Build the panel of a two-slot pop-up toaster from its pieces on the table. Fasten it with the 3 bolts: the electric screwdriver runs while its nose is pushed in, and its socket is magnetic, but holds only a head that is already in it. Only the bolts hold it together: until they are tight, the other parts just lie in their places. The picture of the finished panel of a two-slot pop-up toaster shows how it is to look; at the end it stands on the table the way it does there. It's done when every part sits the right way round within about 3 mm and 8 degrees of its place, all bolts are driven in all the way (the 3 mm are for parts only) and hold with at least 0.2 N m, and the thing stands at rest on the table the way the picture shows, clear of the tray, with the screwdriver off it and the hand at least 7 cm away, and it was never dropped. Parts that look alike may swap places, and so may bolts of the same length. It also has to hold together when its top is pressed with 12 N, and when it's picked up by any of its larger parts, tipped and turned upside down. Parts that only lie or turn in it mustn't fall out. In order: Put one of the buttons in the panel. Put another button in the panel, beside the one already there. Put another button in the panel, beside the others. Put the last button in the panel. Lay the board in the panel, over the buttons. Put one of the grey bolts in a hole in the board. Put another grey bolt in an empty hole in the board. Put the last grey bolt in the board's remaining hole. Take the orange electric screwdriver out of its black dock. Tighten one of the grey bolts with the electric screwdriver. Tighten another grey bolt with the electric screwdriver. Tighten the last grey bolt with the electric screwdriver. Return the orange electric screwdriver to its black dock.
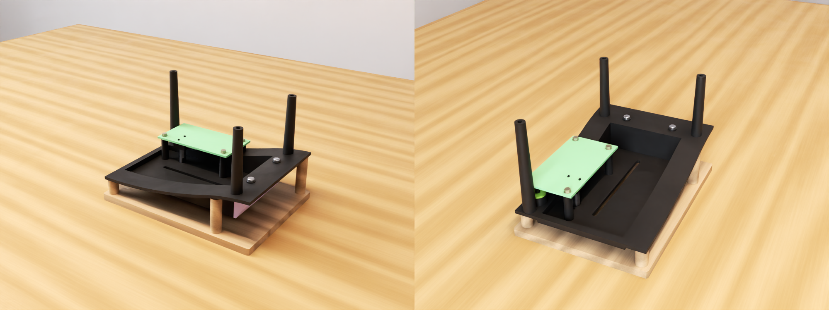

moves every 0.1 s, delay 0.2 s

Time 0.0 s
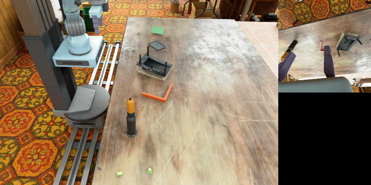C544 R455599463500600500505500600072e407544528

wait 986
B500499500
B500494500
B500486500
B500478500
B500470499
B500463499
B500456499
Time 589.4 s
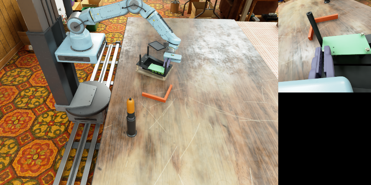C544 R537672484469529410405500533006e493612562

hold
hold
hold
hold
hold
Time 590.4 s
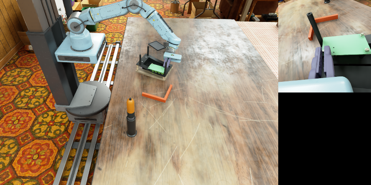C544 R537672484469529410405500533006e493612562

hold
hold
hold
hold
hold
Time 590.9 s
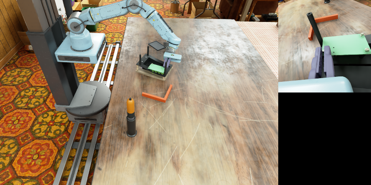C544 R537672484469529410405500533006e493612562

hold
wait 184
R500500500500500500506
hold
hold
hold
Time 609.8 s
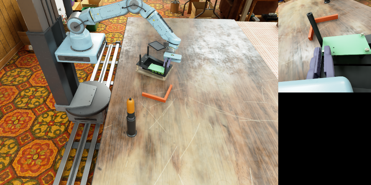C544 R537672484469529410405500533012e493612562

hold
R499497501
R498494501
R499487500
R500480500
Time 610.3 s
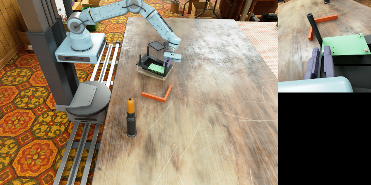C544 R536671484469529410405500533012e493611563

R500468500
R500458500
R499456500
R499460500
R500469500
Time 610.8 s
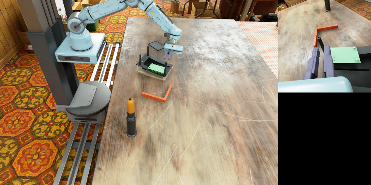C544 R536653484469529410405500532012e489600564

R500480500
R500490500
hold
hold
hold
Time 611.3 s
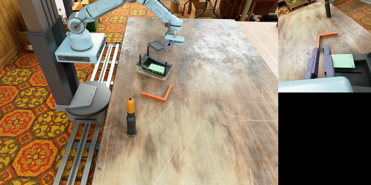C544 R536643484469529410405500533012e486595565

Re502506509
hold
R501500501
hold
hold
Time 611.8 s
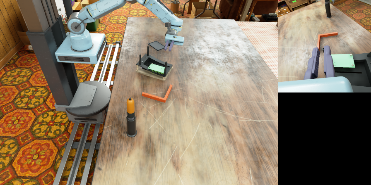C544 R536643484469529410405500532012e487596567

B500494500
B501484500
B501473500
B501464499
B502455499
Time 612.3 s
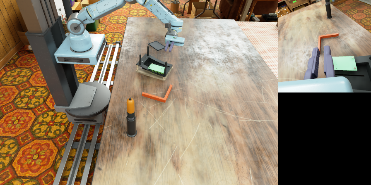C544 R536643478469529410405500532012e486596561

B502448500
B502442500
B503438499
B503435499
B502435500
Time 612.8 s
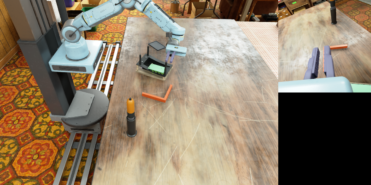C544 R535643449469529410405500533012e485596532

B503437500
B503439499
B502444499
B502450500
B502458500
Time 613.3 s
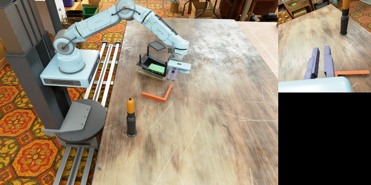C544 R533643414468529410406500533012e484596497

B501467499
B501476499
B501486500
hold
hold
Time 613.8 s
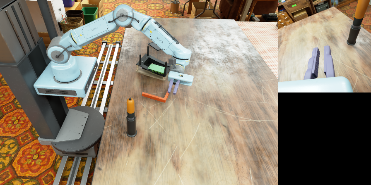C544 R532643397468529410406500533012e483596481

hold
hold
hold
hold
hold
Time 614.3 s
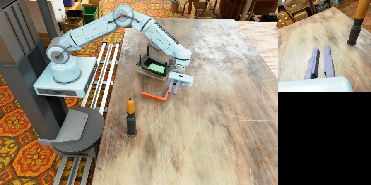C544 R532643398468529410406500533012e483596481

hold
hold
hold
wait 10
R498499500501502499500
R495497499503505499500
